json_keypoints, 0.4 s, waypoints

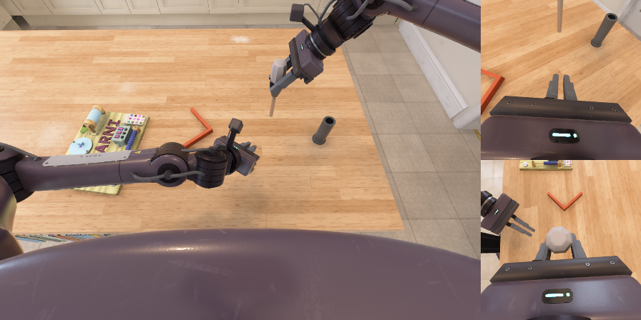R 561 -94 247, 0 61 -79, 100 0 0, 34. L 443 -31 116, 63 -44 -65, -58 -82 -1, 9. Base. Head 0 62. Camera 121 -4 650, 47 0 -89, 0 -100 0
{"right": {"points": [560.7, -166.7, 342.0, 533.4, -93.7, 246.8, 587.7, -93.6, 246.7]}, "left": {"points": [367.5, 21.7, 193.4, 434.2, -42.7, 115.9, 451.1, -18.8, 116.1]}, "base": [0.0, 0.0, 0.000], "head": [-0.001, 1.082]}

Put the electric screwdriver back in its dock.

{"right": {"points": [561.3, -164.3, 343.7, 550.7, -92.2, 247.9, 570.7, -92.2, 247.8]}, "left": {"points": [366.7, 23.4, 192.9, 434.0, -41.3, 116.0, 451.0, -17.0, 116.2]}, "base": [0.0, -42.5, 0.000], "head": [0.000, 1.080]}
